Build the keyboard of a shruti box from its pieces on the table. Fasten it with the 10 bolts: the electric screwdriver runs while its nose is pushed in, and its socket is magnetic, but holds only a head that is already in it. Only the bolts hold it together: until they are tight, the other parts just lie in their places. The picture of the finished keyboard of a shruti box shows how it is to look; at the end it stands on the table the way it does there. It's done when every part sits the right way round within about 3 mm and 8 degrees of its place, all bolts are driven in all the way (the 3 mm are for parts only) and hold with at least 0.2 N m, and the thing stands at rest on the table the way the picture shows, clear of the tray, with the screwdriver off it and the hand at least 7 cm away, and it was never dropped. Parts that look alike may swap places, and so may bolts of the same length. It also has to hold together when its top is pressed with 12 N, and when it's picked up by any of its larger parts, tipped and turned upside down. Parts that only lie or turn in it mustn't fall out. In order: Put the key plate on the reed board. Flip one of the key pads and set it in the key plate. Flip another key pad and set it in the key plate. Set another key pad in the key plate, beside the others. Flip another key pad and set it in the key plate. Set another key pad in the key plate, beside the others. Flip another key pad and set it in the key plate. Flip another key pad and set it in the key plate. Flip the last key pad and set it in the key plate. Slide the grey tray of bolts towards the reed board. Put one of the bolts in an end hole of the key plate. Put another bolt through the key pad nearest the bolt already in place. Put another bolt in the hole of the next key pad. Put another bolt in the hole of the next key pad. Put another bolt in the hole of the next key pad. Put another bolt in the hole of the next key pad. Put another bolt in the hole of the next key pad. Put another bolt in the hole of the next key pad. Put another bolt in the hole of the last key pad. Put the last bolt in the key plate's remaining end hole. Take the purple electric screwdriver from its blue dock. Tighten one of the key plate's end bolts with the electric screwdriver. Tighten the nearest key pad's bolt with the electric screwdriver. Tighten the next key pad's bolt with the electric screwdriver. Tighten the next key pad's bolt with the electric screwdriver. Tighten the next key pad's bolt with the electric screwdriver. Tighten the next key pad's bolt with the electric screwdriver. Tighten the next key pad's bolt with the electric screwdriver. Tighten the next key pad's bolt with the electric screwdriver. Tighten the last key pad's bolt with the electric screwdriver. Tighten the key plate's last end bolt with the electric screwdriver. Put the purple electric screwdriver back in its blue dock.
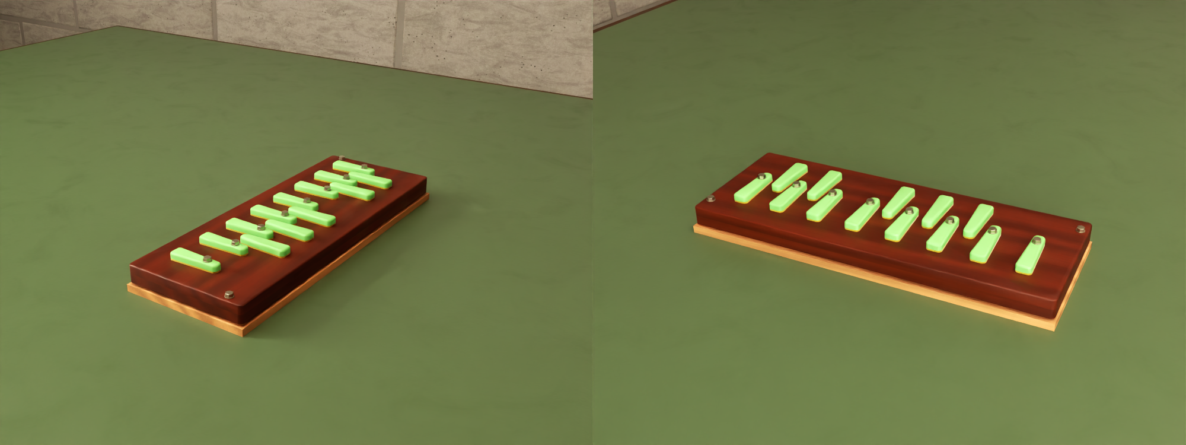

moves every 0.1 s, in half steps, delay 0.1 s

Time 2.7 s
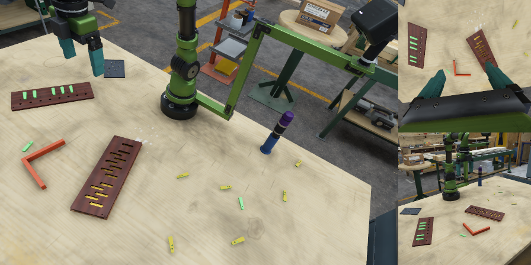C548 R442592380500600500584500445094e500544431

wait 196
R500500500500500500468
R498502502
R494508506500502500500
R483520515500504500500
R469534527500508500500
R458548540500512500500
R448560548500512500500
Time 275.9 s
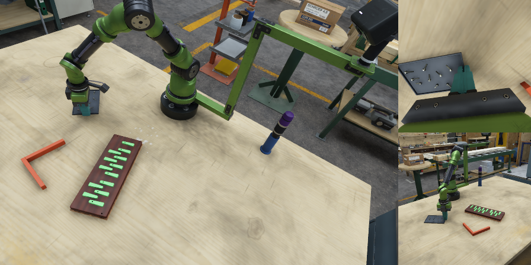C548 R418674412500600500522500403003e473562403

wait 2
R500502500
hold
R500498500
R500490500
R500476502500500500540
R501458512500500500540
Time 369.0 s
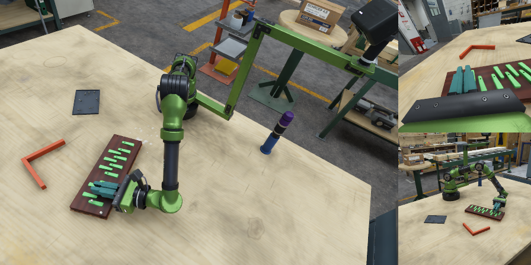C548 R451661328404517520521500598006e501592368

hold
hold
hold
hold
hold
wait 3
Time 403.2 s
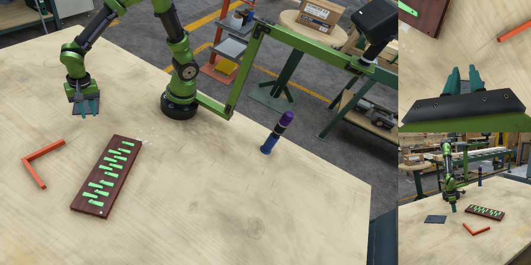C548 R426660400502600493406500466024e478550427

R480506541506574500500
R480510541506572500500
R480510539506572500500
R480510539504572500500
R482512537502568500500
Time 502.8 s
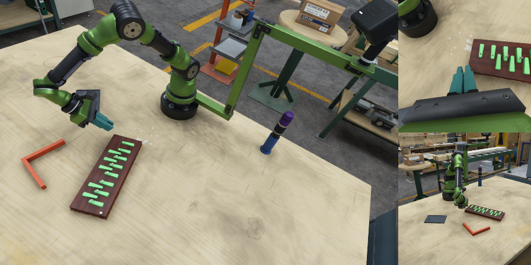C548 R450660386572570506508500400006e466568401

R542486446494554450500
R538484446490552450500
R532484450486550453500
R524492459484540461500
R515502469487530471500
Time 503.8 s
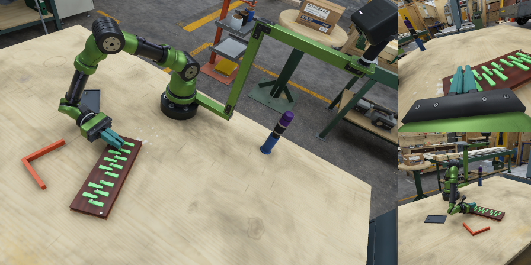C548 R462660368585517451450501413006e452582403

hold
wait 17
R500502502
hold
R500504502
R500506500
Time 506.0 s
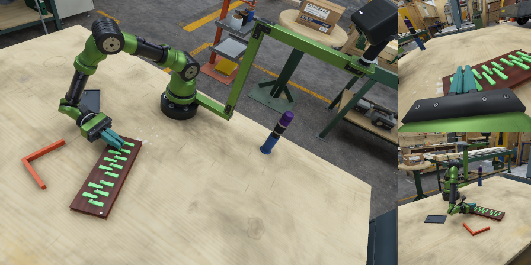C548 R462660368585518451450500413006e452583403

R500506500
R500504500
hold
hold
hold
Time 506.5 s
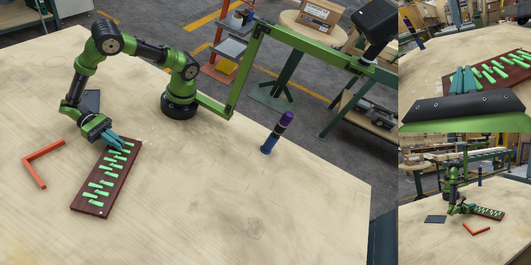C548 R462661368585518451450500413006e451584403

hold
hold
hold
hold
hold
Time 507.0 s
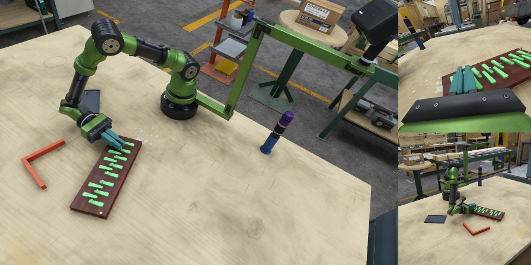C548 R462661368585518451450500413006e451584403

hold
hold
hold
hold
R500502500
hold
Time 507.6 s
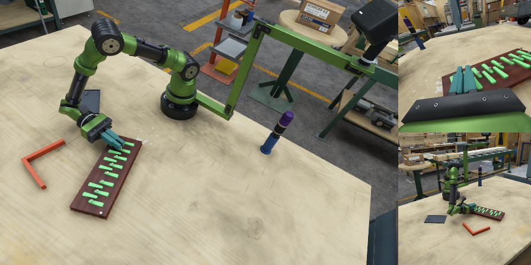C548 R462661368585518451450500413006e451584403

R500504500e502506492
R500506500
R500506500
R500506500
hold
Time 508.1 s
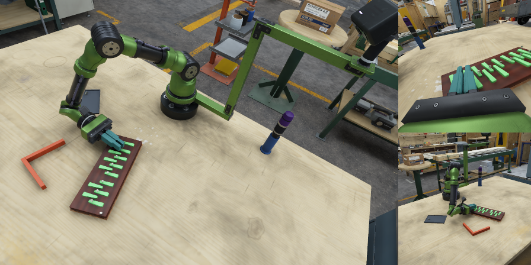C548 R462663368585518451450500413006e451585402

hold
hold
hold
hold
hold
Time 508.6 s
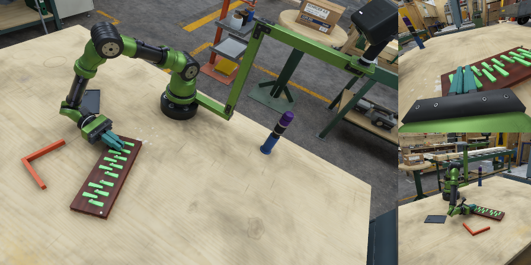C548 R462663368585518451450500413006e451585402

hold
hold
hold
hold
hold
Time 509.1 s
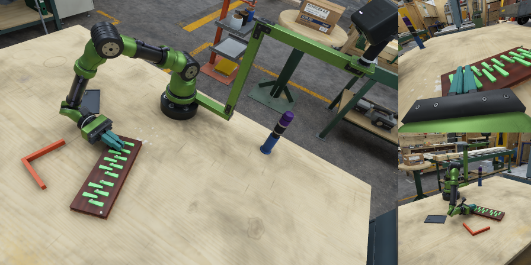C548 R462663368585518451450500413006e451585402

hold
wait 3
R500500500500500500514
R500500500500500500507
hold
hold
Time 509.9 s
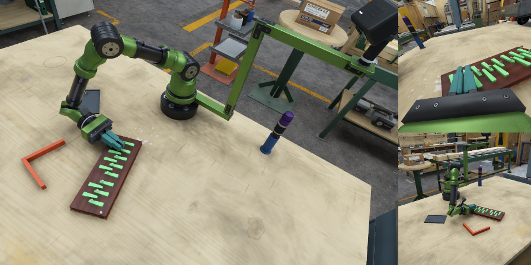C548 R462663368585518451450500413019e451585402

hold
hold
R500498500
R498490504500496502500
R494482510502490504512
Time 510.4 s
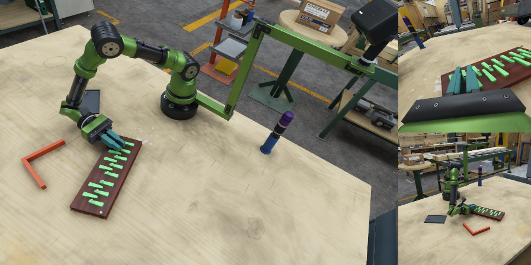C548 R462662368585518451450500413013e451585402

R485478525504478508500
R476476543507464516500
R467480556509454528500
R459488560510450538500
R457494558506450546500
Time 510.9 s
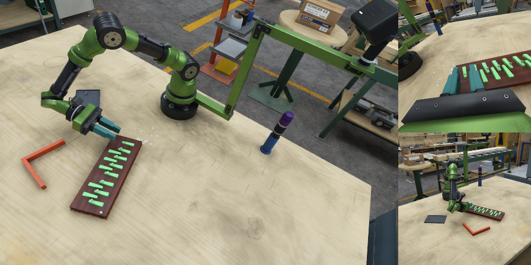C548 R455657380591539485483500401025e454578406

R457498556504452552500
R454502554498454554500
R454502552494456554500
R457502556490454547500
R457500560490450537500
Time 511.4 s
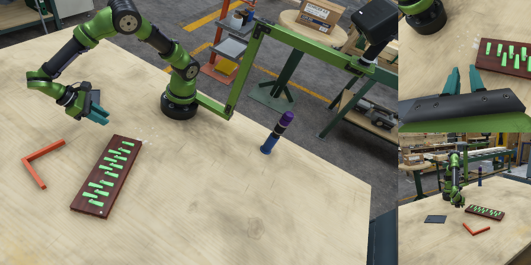C548 R443657394564575515523500403025e463568406

R459500566495444516500
R461500572504440498500
R463502576513440485500
R466500578519440479500
R463498576517440483500
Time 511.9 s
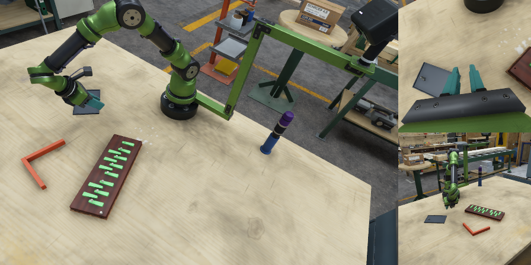C548 R432657414545577545570501429025e466564408

R457500572510438494500
R451504570498436502500
R447506569486434505500
R443510567478434505500
R443516563476434503500
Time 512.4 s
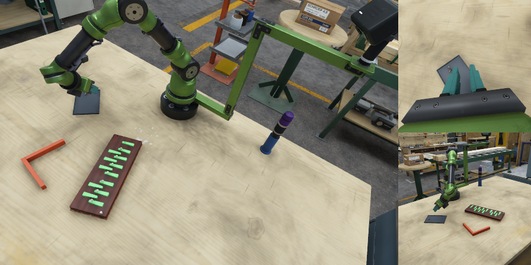C548 R419658433512577563598499482025e467562411

R450522554478440501500
R460524546482450499500
R475524531486466499500
R487520517492480500500
R494512508
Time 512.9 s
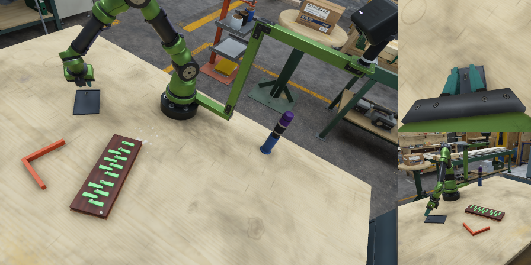C548 R408664446485586548596500529025e468556424

hold
R500502502500500500500
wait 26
R500500500500500500485
hold
R502500500
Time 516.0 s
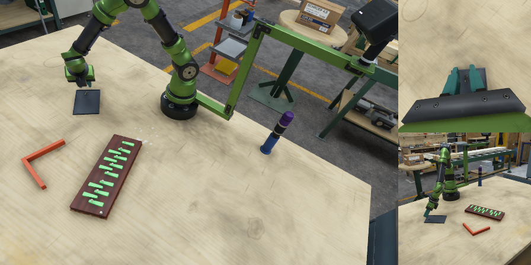C548 R408665446485587548595500530025e468557424

hold
hold
hold
R500504500
R500512500
R500518500
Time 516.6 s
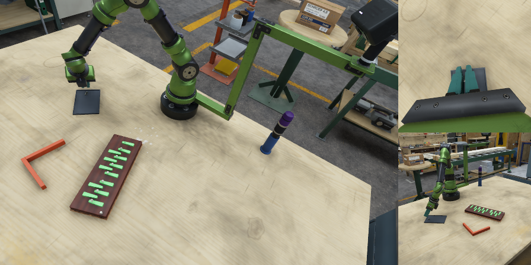C548 R408666446485587548595500530010e468557424

R500522500
R500522500500502500500
R500520500
R500516500
R500512500
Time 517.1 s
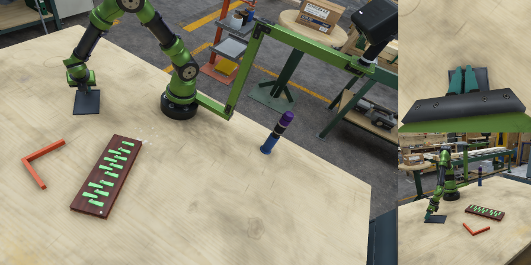C548 R408672446485586548596500529010e464560422

R500508498
R500506498
R500506498500498500490
hold
hold
hold
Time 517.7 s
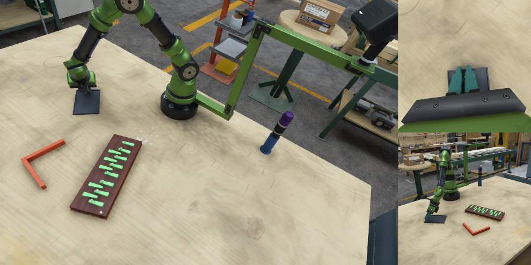C548 R408672446485586548595500530006e464560421

R500506498498500500500
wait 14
R500504498
R500502498
R506494496
R512486493
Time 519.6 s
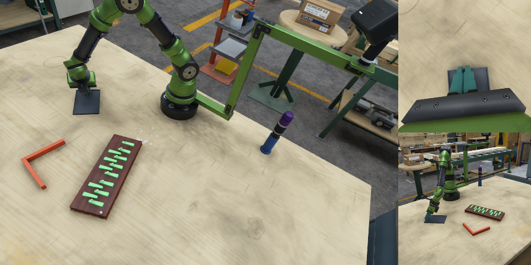C548 R408672446485587548595500530005e464560421

R522488491
R528498489
R520506491
R508512496
R502510500
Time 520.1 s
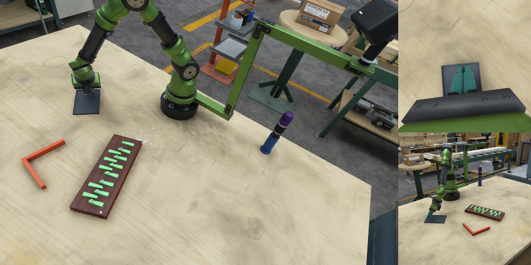C548 R413671444485587548595500530005e468558421

R500506500500500500514
R500502500500500500504
hold
hold
hold
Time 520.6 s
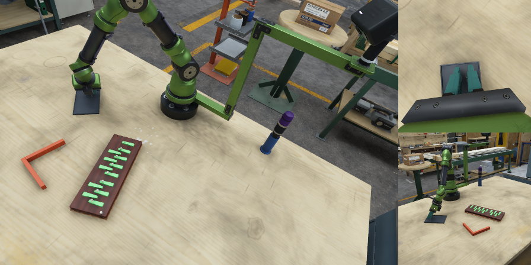C548 R413672444485587548595500530019e467558420

R500500500
R498498500498500500513
R500492500494500496500
R502488500486500495500
R502492500467502489500
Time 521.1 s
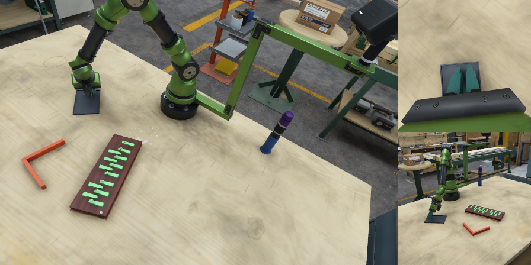C548 R414670444487589543595500530022e468557424

R500496500451502484500
R498496500447500484500e500492582
R498496498451498486500e497500562
R498498496466498492500
R500500498482500497500
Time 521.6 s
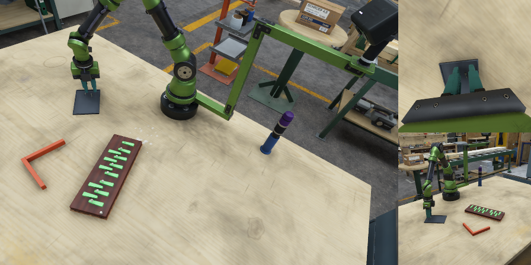C548 R414670444499600505596500529022e467555440

R500500500494500498500e498500502
R500500500
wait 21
R500500500500500500488
hold
R500502500500498500500e498502492
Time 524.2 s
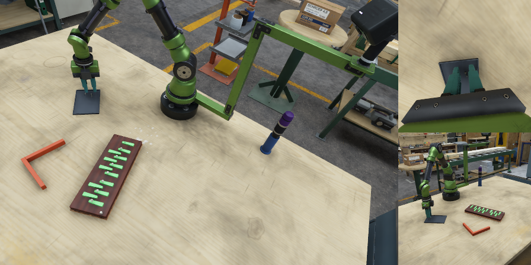C548 R414670443500600500596500530022e467555442

R500508500500494500500
R500510498500490500500
R500512498500490500500e492506492
R500514498500494500500
R500514500e490506490
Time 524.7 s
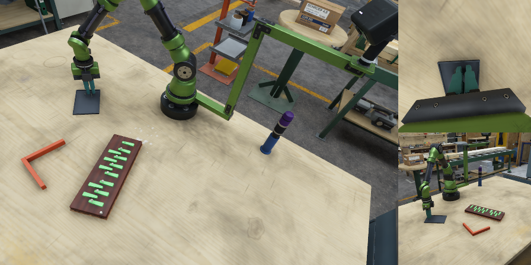C548 R414672443500600500593500536009e465557441

R500512500
Re496504490
R500504500500500500490
hold
hold
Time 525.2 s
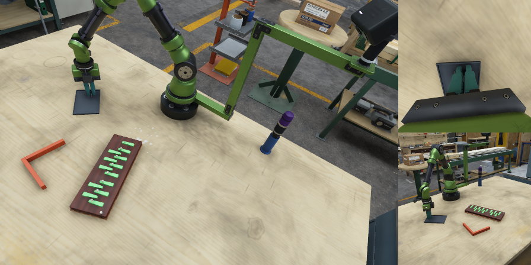C548 R414674443500600500593500536009e464557439

hold
hold
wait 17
R502500500e500500490
R504492498502504500500
R506482492506512502500
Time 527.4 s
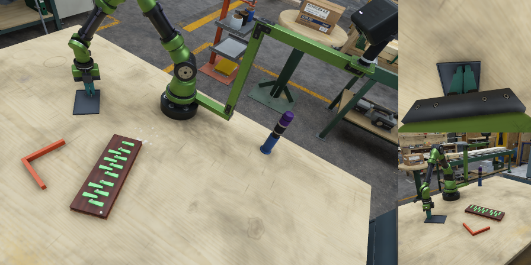C548 R414673443500600500593500536006e465557437

R513470481514528505500
R523466471522542505500
R532468462528552503500
R540470456532560501500
R540476454534564496500
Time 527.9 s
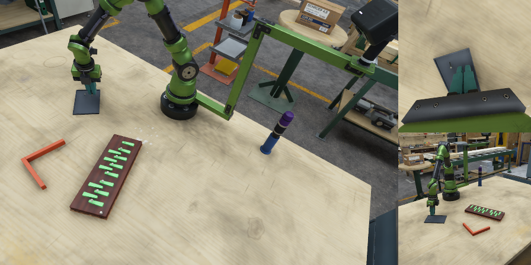C548 R419666437499599516600500507006e473553426

R536482452534564492500
R534488450532564489500
R529492445527564487500
R529496439521566485500
R531498433515568487500
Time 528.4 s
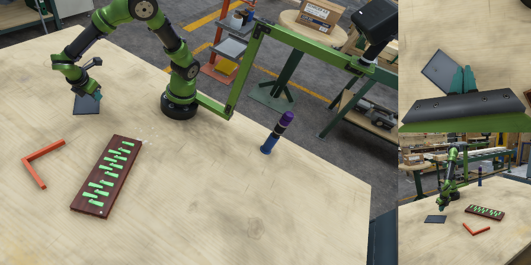C548 R429661422527588539582500443006e472562406

R533500428508568492500
R533502426502568494500
R537500430502564492500
R541498436505560484500
R543498444507554468500
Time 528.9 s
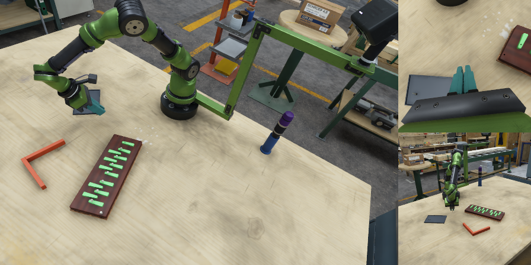C548 R439661402554582519532501405006e468567401

R544498450506550456500
R546494454502550450500
R548488454498550450500
R548484452492552452500
R548484450488554457500e480516509
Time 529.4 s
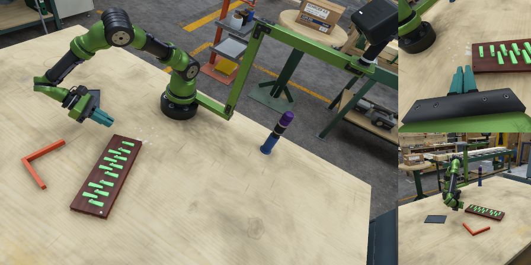C548 R450659390583554491489500401006e459575402

R548486450486556461500
R544492456487554469500
R532500466487542479500
R521510479491530486500
R512516489496516492500
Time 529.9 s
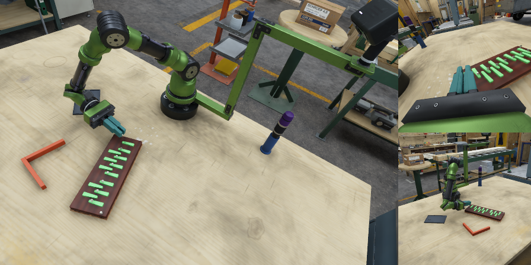C548 R462657377580522445443500418006e456578403

R506516496498506498500
R502510500
R500504500
hold
hold
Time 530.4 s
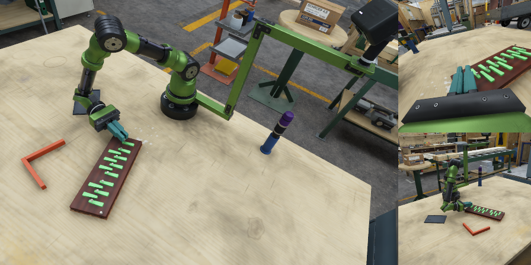C548 R464660376576518438437500422006e454580403

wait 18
R500502500
R502504500
R502504500
R502504500
R500504500
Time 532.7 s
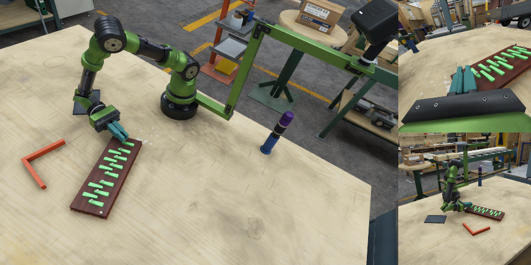C548 R464661376577518438437500422006e454581402

hold
hold
hold
hold
hold
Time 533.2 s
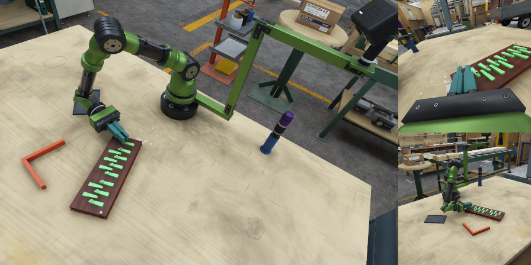C548 R464661376577518438437500422006e454581402

hold
hold
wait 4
R500502500
R500504500
R500508500
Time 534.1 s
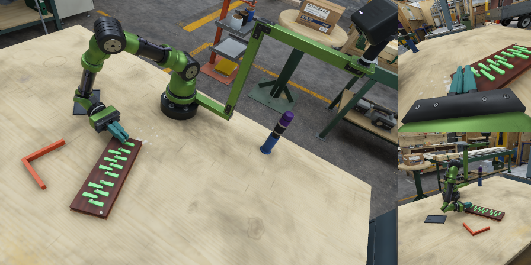C548 R464661376577518438437500422006e454581402

R500508500
R500508500
hold
hold
hold
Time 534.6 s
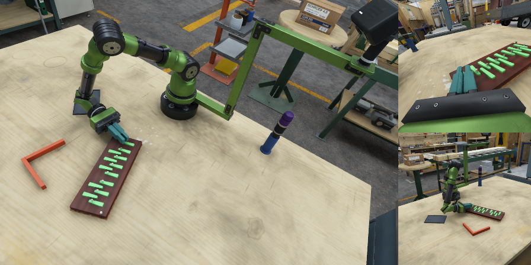C548 R464663376577518438437500422006e453583402

hold
hold
hold
hold
hold
